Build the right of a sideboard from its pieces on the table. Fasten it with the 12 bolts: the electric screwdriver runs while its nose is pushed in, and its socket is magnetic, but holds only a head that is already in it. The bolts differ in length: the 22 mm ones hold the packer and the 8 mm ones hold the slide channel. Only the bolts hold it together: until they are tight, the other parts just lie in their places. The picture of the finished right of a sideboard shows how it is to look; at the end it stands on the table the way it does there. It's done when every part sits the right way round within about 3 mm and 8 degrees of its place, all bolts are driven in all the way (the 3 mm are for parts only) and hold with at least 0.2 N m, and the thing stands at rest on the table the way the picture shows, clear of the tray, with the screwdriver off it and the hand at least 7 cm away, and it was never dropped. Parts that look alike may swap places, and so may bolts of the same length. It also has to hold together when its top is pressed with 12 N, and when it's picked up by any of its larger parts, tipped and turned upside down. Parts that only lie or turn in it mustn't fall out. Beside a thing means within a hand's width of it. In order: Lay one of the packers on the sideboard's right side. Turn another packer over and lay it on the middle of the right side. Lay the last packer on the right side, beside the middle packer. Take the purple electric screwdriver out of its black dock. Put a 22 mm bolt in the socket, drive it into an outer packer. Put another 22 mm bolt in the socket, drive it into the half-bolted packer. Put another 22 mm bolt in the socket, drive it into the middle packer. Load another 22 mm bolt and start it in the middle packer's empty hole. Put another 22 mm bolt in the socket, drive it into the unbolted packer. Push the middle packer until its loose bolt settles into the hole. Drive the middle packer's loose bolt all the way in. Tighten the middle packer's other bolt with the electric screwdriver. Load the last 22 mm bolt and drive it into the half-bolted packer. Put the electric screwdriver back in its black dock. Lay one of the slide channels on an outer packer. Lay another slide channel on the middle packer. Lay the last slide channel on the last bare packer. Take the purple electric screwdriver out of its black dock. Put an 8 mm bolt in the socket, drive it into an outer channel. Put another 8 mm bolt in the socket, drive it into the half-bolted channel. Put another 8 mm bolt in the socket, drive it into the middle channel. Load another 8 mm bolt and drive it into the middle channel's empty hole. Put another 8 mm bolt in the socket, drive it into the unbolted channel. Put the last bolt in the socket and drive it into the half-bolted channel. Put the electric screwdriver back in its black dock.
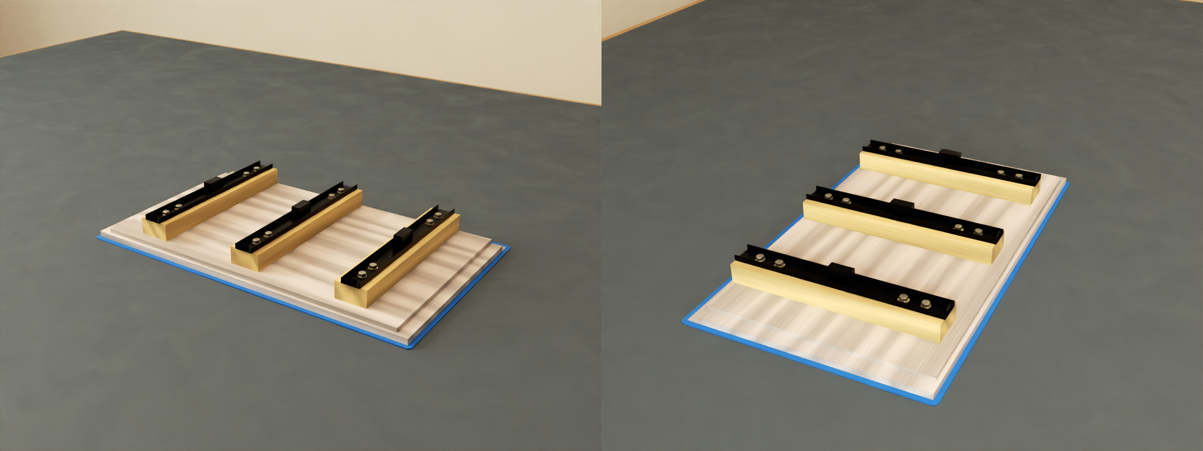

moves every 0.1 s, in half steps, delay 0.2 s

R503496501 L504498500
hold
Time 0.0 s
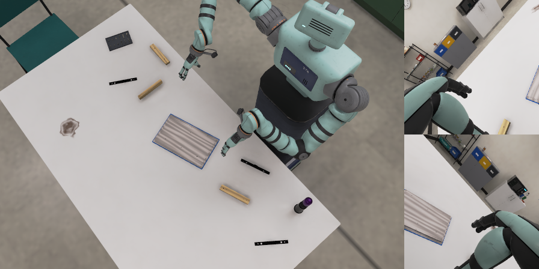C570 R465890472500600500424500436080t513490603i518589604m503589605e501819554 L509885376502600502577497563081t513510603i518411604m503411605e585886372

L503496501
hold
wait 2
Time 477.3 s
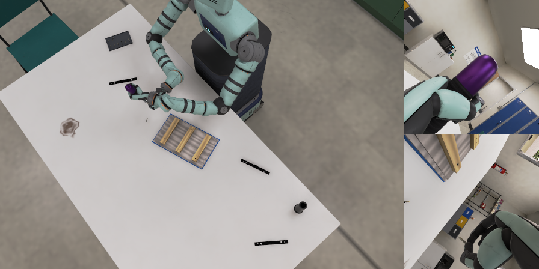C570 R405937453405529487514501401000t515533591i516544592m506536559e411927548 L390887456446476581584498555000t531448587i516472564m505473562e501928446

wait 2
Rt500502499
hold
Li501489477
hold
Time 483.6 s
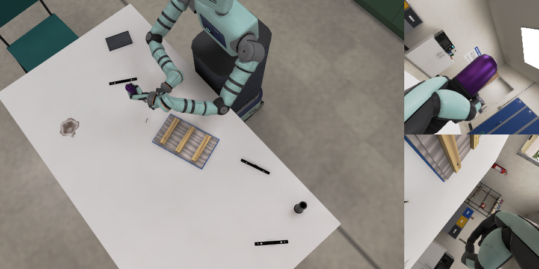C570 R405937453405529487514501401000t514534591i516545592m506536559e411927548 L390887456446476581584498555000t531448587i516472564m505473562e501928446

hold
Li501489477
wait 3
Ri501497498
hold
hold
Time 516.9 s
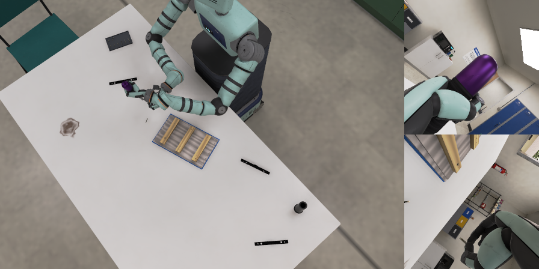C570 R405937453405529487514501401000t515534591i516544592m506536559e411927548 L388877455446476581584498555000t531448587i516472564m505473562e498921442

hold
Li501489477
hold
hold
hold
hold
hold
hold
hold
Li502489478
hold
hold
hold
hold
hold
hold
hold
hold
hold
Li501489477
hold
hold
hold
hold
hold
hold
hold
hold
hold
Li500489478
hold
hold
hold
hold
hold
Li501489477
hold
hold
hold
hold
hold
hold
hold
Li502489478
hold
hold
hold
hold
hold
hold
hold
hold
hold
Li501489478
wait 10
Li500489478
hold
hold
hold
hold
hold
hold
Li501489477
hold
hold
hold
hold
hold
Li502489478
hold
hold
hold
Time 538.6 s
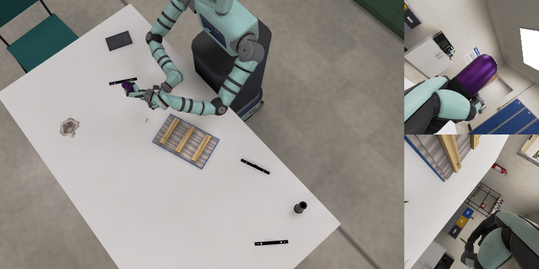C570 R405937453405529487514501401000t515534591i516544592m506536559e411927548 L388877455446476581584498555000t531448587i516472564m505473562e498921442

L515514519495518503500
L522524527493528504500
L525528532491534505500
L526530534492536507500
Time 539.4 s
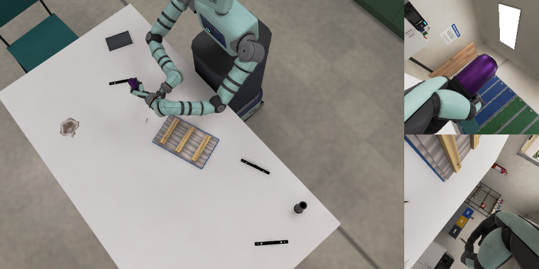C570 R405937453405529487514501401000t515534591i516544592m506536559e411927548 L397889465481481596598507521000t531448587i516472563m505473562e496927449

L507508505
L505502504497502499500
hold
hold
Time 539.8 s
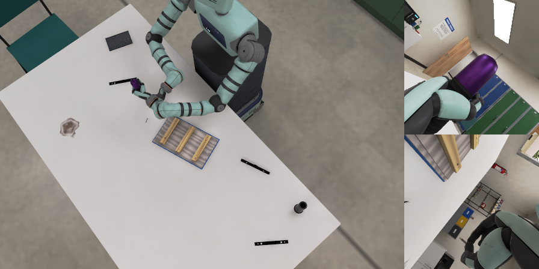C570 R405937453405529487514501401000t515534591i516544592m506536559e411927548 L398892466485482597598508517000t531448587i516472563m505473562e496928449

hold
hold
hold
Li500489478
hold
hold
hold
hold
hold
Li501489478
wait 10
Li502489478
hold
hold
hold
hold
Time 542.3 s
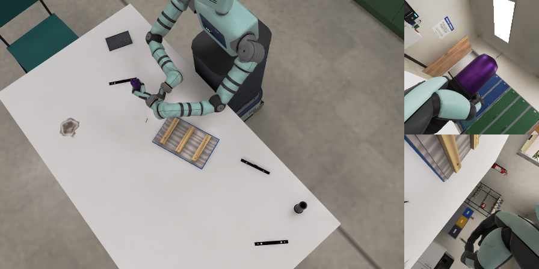C570 R405937453405529487514501401000t515534591i516544592m506536559e411927548 L398892466485482597598508517000t531448587i516472563m505473562e496928449

hold
hold
Li501489478
hold
hold
hold
hold
hold
hold
hold
hold
hold
hold
Li500489478
hold
hold
hold
hold
hold
Li501489478
Lm500491482
hold
hold
hold
hold
hold
hold
hold
hold
hold
Li502489478
hold
hold
hold
hold
Lm501491482
hold
hold
Li501489478
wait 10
Li500489478
hold
hold
hold
hold
hold
Li501489478
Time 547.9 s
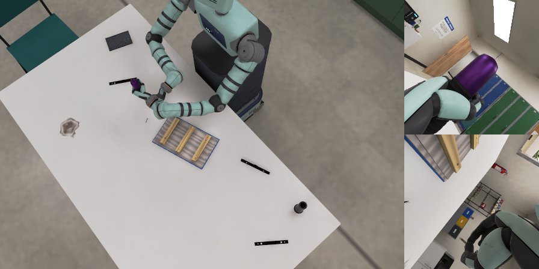C570 R405937453405529487514501401000t515534591i516544592m506536559e411927548 L398892466485482597598508517000t531448587i516472563m505473562e496928449

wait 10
Li502489478
hold
hold
hold
hold
hold
hold
Li501489478
hold
hold
hold
hold
L503498501
L503504498
L503502498
L503498501
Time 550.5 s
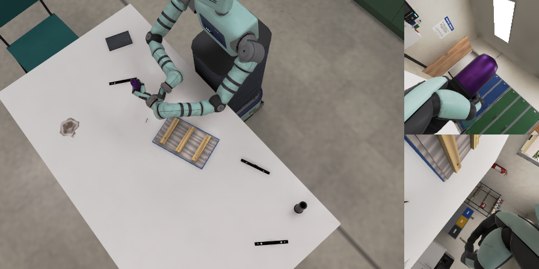C570 R405937453405529487514501401000t515534591i516544592m506536559e411927548 L398893465485482597598508517000t531448587i516472563m505473562e496928449

hold
Li500489478
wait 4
Lm500491481
hold
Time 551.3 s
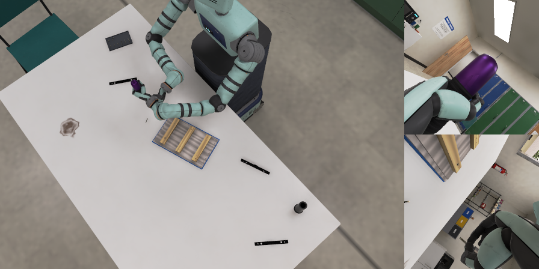C570 R405937453405529487514501401000t515534591i516544592m506536559e411927548 L398893465485482597598508517000t531448587i516472563m504473562e496928449

Li501489478
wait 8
Li502489478
hold
hold
hold
hold
Lm501490482
hold
hold
Li501489478
hold
hold
hold
L503498505
L506502506
hold
L502498503
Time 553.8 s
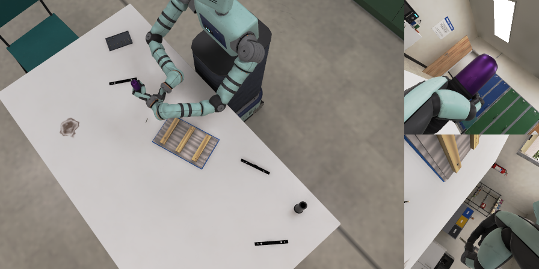C570 R405937453405529487514501401000t515534591i516544592m506536559e411927548 L398894465485482597598508517000t531448587i516472563m505473562e497929450

L501498502
Rt499502499
L501494502
L501490502
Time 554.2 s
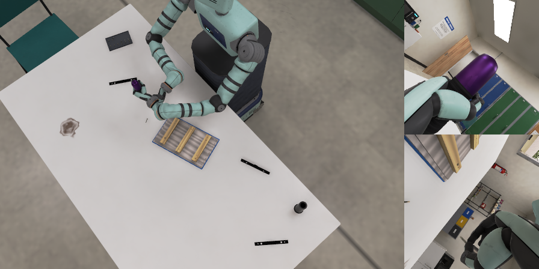C570 R405937453405529487514501401000t515534591i516544592m506536559e411927548 L398895465485482597598508517000t531448587i516472563m505473562e497929450

L502484503
L502480503i500489478
L499478503
L499474503
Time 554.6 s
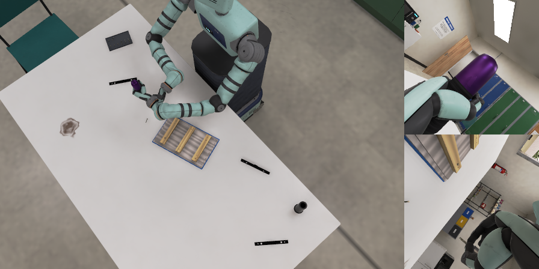C570 R405937453405529487514501401000t514534591i516545592m506536559e411927548 L398893465485482597598508517000t531448587i516472563m505473562e496928449

L499474503
L500476504
L500480504
L502486503i501489478
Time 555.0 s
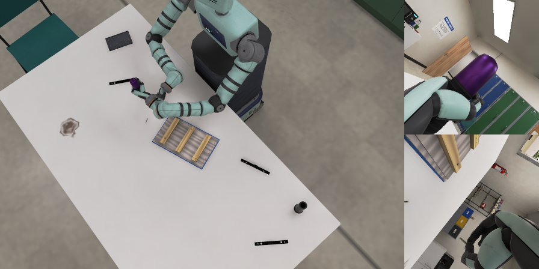C570 R405937453405529487514501401000t514534591i516545592m506536559e411927548 L398888465485482597598508517000t531448587i516472563m505473562e495926448

L502490503
hold
hold
hold
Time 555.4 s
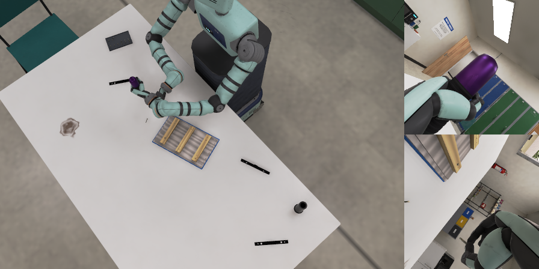C570 R405937453405529487514501401000t514534591i516545592m506536559e411927548 L398887465485482597598508517000t531448587i516472563m505473562e495925448

hold
hold
Rt501502499
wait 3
Li502489478
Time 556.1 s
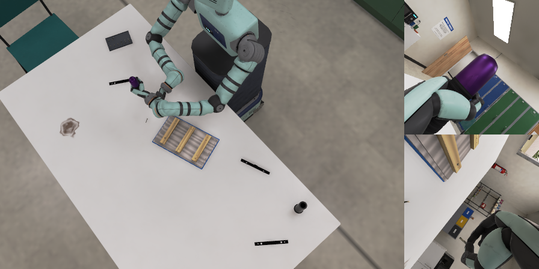C570 R405937453405529487514501401000t514534591i516545592m506536559e411927548 L398887465485482597598508517000t531448587i516472563m505473562e495925448

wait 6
Li501489478
Lm500491481
hold
hold
Rt500502499
hold
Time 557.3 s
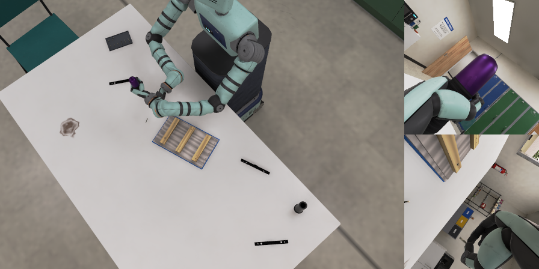C570 R405937453405529487514501401000t515534591i516545592m506536559e411927548 L398887465485482597598508517000t531448587i516472563m504473562e495925448

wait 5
Li500489478
hold
hold
hold
hold
Li501489478
hold
hold
hold
hold
Lm501491482
hold
hold
hold
Li502489478
hold
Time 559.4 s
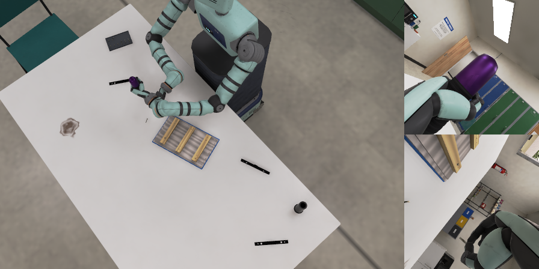C570 R405937453405529487514501401000t514534591i516545592m506536559e411927548 L398887465485482597598508517000t531448587i516472563m505473562e495925448

hold
hold
hold
hold
hold
Li501489478
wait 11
Li500489478
hold
hold
hold
hold
hold
Li501489478
hold
hold
hold
hold
hold
hold
hold
hold
hold
hold
Li502489478
hold
hold
hold
hold
hold
hold
Li501489478
hold
hold
hold
hold
Lm500491482
hold
hold
hold
hold
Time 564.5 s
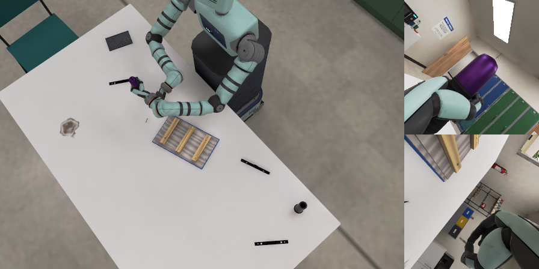C570 R405937453405529487514501401000t514534591i516545592m506536559e411927548 L398887465485482597598508517000t531448587i516472563m504473562e495925448

hold
hold
Li500489478
hold
hold
hold
hold
Li501489478
hold
hold
hold
hold
hold
hold
Lm501491482
Li502489478
hold
hold
hold
hold
hold
hold
Li501489478
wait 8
L501500502
L500512500501504497500
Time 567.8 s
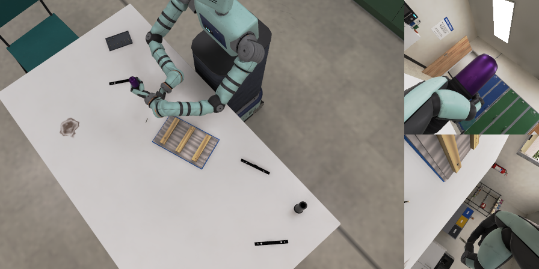C570 R405937453405529487514501401000t514534591i516545592m506536559e411927548 L398887465485482597598508517000t531448587i516472563m505473562e495925448

L500520500502506496500
L500520500
L503512501i500489478
L504504502
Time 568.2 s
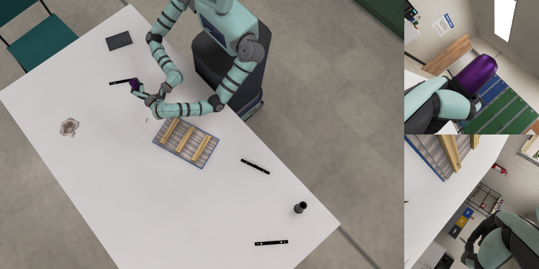C570 R405937453405529487514501401000t514534591i516545592m506536559e411927548 L397891465487480597599506514000t531448587i516472563m505473562e494926449

hold
hold
hold
Li501489478
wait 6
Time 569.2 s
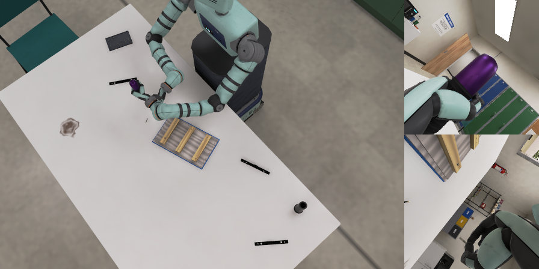C570 R405937453405529487514501401000t514534591i516545592m506536559e411927548 L397892465487480597599506514000t531448587i516472563m504473562e495926449

hold
hold
hold
hold
Li502489478
Lm500491481
hold
hold
hold
hold
Li501489478
hold
hold
hold
hold
hold
hold
hold
Lm501491482
hold
hold
hold
hold
hold
hold
hold
hold
hold
Li500489478
hold
hold
hold
hold
Li501489478
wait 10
Li502489478
L504498502
L504504502
hold
L502498503
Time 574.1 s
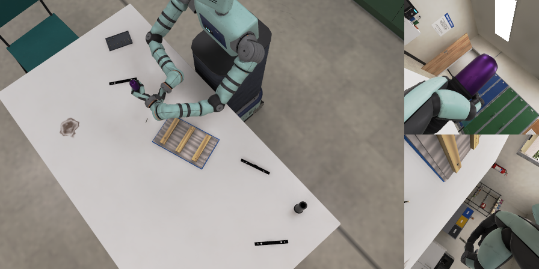C570 R405937453405529487514501401000t514534591i516545592m506536559e411927548 L398893465487480597599506514000t531448587i516472563m505473562e495927449

hold
Li501489478
hold
hold
hold
hold
Lm500491481
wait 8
Li500489478
hold
hold
hold
hold
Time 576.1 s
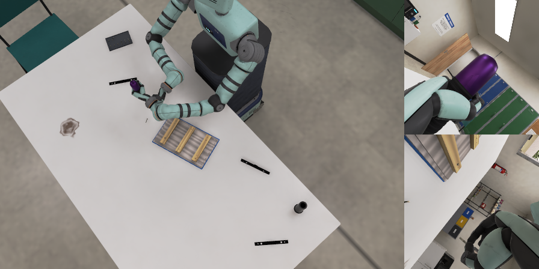C570 R405937453405529487514501401000t514534591i516545592m506536559e411927548 L398893465487480597599506514000t531448587i516472563m505473562e495927449

Li501489478
hold
hold
hold
hold
hold
Lm501491482
hold
L504496502i502489478
hold
hold
hold
hold
hold
hold
Li501489478
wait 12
Li500489478
hold
hold
hold
hold
Li501489478
hold
hold
hold
hold
hold
hold
hold
L505498504
L506500506
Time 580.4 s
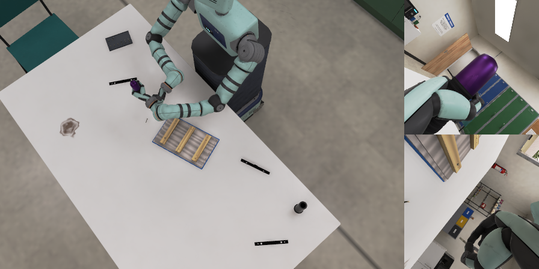C570 R405937453405529487514501401000t514534591i516545592m506536559e411927548 L398894465487480597599506514000t531448587i516472563m505473562e495927449

L505500504
L502500503i502489478
L501500502
hold
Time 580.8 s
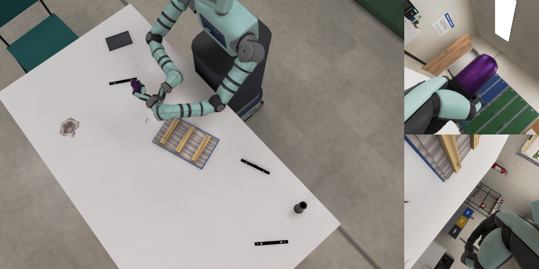C570 R405937453405529487514501401000t515534591i516545592m506536559e411927548 L398894465487481597599506514000t531448587i516472563m505473562e496928450

hold
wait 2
Li501489478
hold
hold
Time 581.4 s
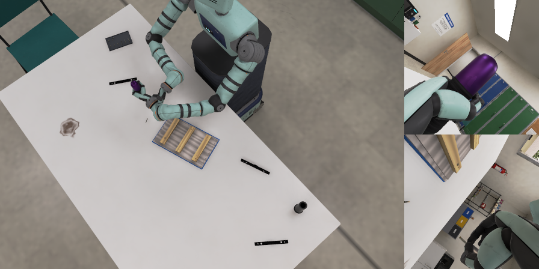C570 R405937453405529487514501401000t515534591i516545592m506536559e411927548 L398895465487481597599506514000t531448587i516472563m505473562e496928450

hold
hold
hold
Lm500491482
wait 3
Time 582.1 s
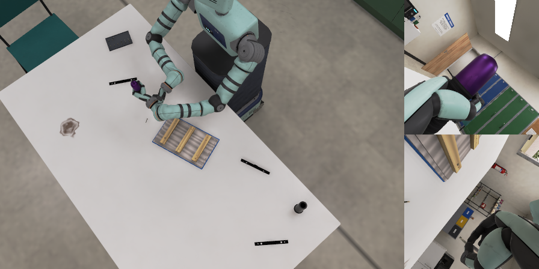C570 R405937453405529487514501401000t515534591i516545592m506536559e411927548 L398895465487481597599506514000t531448587i516472563m504473562e496928450

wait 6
Li500489478
hold
hold
hold
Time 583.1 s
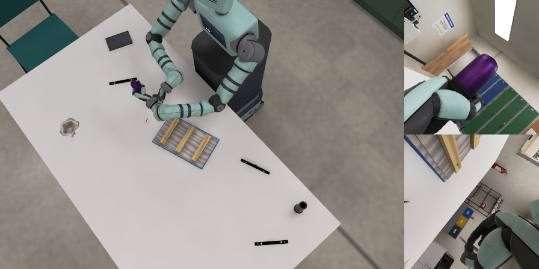C570 R405937453405529487514501401000t515534591i516545592m506536559e411927548 L398895465487481597599506514000t531448587i516472563m504473562e496928450

L502496503
Li501489478
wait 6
Li502489478m501491482
hold
hold
hold
hold
hold
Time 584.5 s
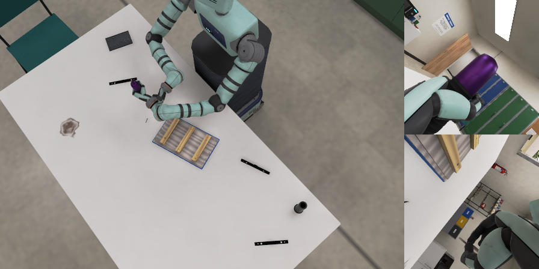C570 R405937453405529487514501401000t515534591i516545592m506536559e411927548 L398895465487481597599506514000t531448587i516472563m505473562e496928450

hold
hold
Li501489478
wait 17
Li500489478
hold
hold
hold
hold
Li501489478
hold
hold
hold
Lm500491481
hold
hold
hold
hold
hold
hold
Li502489478
hold
Lm501491482
hold
hold
hold
hold
Li501489478
hold
hold
hold
hold
hold
hold
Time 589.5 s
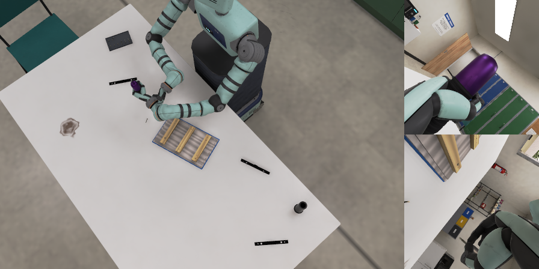C570 R405937453405529487514501401000t515534591i516544592m506536559e411927548 L398895465487481597599506514000t531448587i516472563m505473562e496928450

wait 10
Li500489478
hold
hold
hold
hold
Li501489478
hold
hold
hold
hold
hold
Ri500499500
Rt500501500
Rt500499500i500501500
Rt500498500i500502500
Rt500497500i500503500
Rt500497500i500503500 Li502489478
Rt500496500i499504500
Rm500500501
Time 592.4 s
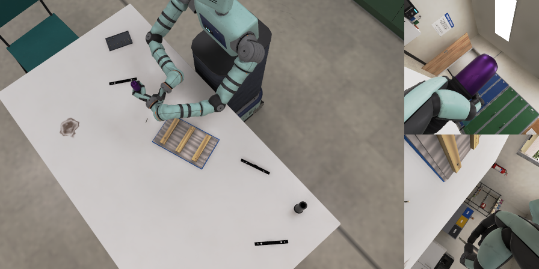C570 R405937453405529487514501401000t515531591i516547592m506536559e411927548 L398895465487480597599506514000t531448587i516472563m505473562e496928450

Rm500500502
hold
Rm500500502 L501494502
Rm500500502 L501490502i501489478
L502486503m500491481
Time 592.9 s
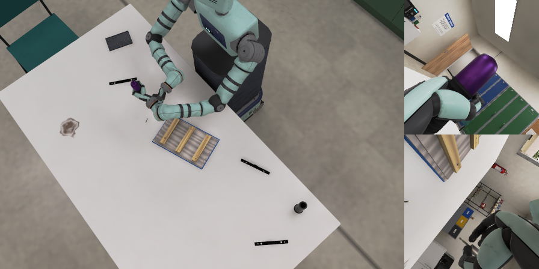C570 R405937453405529487514501401002t515528591i515550592m506536560e411927548 L398895465487480597599506514000t531448587i516473563m505473562e496928450

Rt500500499 L502480503
L499476503
L499476503
L500476504
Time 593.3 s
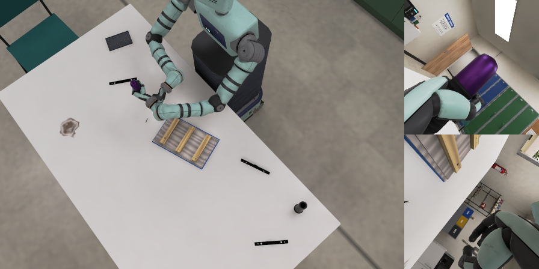C570 R405937453405529487514501401002t515528591i515550592m506536562e411927548 L398892465487480597599506514000t531448587i516473563m504473562e495926449

L500480504
L500484504
hold
hold
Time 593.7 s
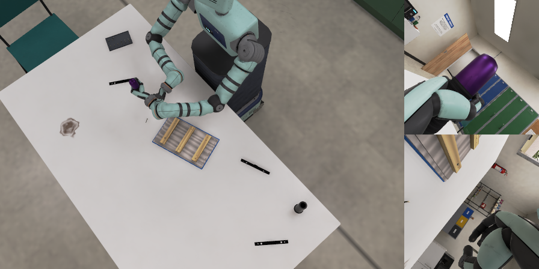C570 R405937453405529487514501401002t515528590i515550592m506536562e411927548 L397889465487481597599506514000t531448587i516473563m504473562e494925448

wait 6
Li500489478
hold
hold
hold
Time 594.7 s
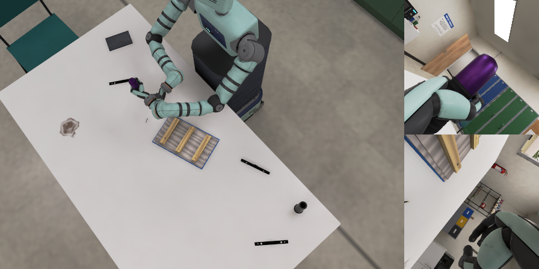C570 R405937453405529487514501401002t515528590i515550592m506536562e411927548 L397888465487480597599506514000t531448587i516472563m504473562e494925448

Lm501491482
Li501489478
hold
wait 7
Li502489478
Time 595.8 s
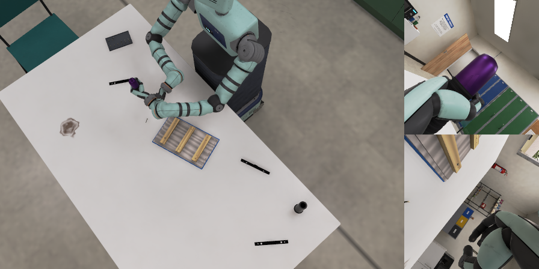C570 R405937453405529487514501401002t515528590i515550592m506536562e411927548 L397888465487480597599506514000t531448587i516472563m505473562e494925448

hold
hold
hold
hold
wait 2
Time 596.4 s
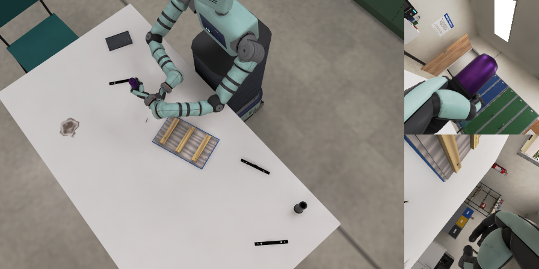C570 R405937453405529487514501401002t515528590i515550592m506536562e411927548 L397888465487480597599506514000t531448587i516473563m505473562e494925448

Li501489478
hold
hold
hold
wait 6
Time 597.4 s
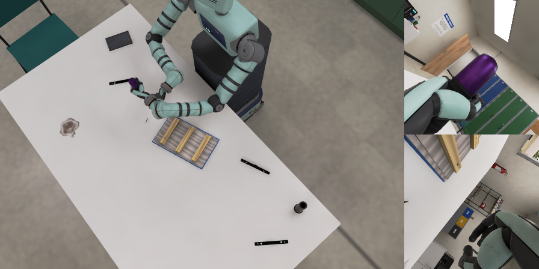C570 R405937453405529487514501401002t515528590i515550592m506536562e411927548 L397888465487480597599506514000t531448587i516473563m505473562e494925448

hold
hold
hold
hold
Li500489478
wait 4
Li501489478
hold
hold
hold
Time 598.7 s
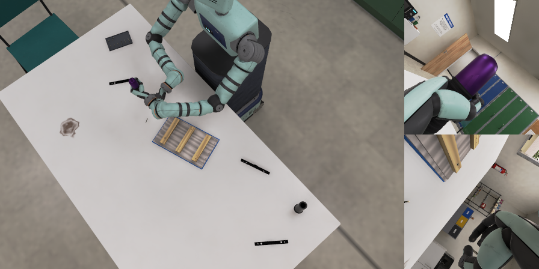C570 R405937453405529487514501401002t515528590i515550592m506536562e411927548 L397888465487480597599506514000t531448587i516472563m505473562e494925448

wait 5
R504496502 L502494503
R514496504 L501486502
R525494507 L500476496i502489478
R529494516498502497500 L496474468499504503500
R529498527496506493500 L490480434500506504500
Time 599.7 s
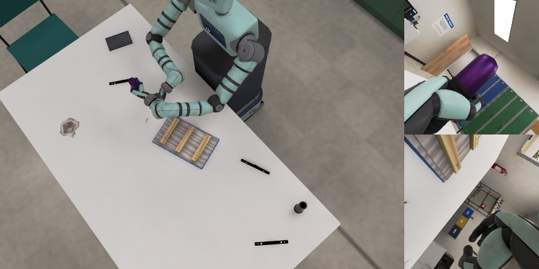C570 R407937454405529487514501401002t515528590i515550592m506536562e412928547 L397887465487480597599506514000t531448587i516472563m505473562e494923447

R503506549493512488500e504526532 L493490419498506505500
R470514572487516482500 L501500421498506505500e460432495
R453516584485520478500 L522512449498508505500
R453514587487522477500 L543524478498508505500e503514505
